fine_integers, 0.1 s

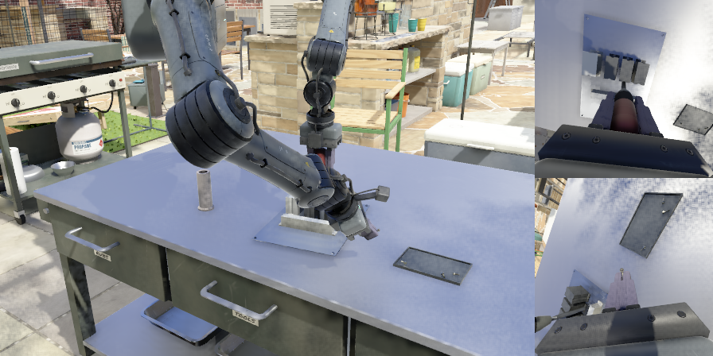R 409 -176 82, 53 47 -70, 14 -87 -48, 2. L 319 27 157, 3 7 -100, 91 -42 0, 34. Base. Camera 212 -1180 601, -2 93 -36, 100 1 -3
40950,-17649,8236,-25036,38,-7758,164,31933,2685,15715,-26090,-16710,-1024,3404,0,0,0

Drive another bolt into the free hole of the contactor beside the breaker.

38934,-17947,8691,-23887,-2345,-10113,0,31858,2715,15500,-26089,-16690,-935,1012,-3,11,-2
